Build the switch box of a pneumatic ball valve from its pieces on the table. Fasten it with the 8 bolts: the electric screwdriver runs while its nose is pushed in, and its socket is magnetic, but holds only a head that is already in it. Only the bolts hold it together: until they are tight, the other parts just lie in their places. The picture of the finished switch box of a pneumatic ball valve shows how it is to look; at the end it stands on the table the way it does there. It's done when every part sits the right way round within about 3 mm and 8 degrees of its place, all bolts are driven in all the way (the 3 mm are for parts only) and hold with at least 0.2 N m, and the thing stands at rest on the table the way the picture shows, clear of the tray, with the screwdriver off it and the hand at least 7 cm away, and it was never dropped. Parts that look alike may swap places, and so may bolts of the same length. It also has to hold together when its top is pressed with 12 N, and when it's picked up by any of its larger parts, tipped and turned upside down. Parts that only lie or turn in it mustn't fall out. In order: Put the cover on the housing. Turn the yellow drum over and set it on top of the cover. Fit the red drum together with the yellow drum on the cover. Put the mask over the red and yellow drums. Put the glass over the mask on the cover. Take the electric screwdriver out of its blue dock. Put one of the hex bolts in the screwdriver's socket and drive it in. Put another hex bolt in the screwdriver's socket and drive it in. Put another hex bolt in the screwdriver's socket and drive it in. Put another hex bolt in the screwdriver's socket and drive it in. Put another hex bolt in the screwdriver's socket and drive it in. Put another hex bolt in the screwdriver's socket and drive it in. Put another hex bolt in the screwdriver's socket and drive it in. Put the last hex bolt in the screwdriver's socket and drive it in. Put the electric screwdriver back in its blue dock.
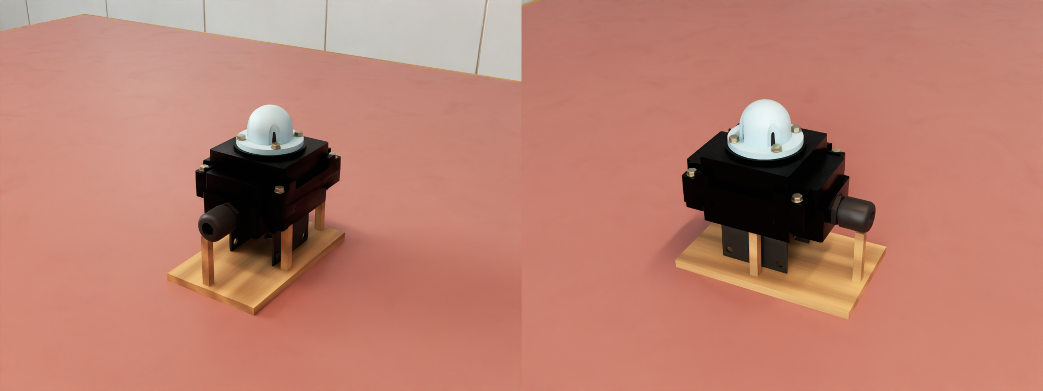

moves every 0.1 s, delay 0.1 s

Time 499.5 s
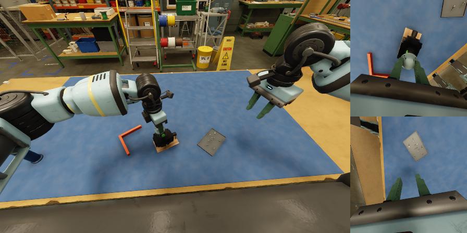C551 R570578319500600500458500591036e629541274 L482611323504600498551497414031e409552292 E496550

L502511500
hold
hold
hold
L500500500
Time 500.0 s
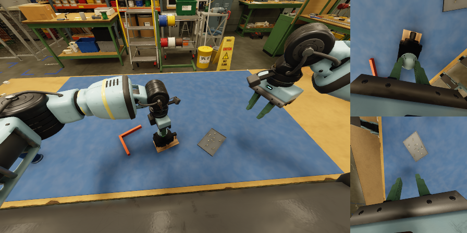C551 R570578319500600500458500591036e629541274 L484615323500600500544500410031e413553293 E496550

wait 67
L500501500501500500500
L500502500
L500502500
L500502500
hold
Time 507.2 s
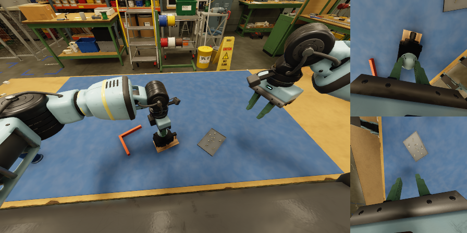C551 R570578319500600500458500591036e629541274 L484616323500600501544501410031e413553293 E496550

L500502500
hold
L500502500
hold
L500502500
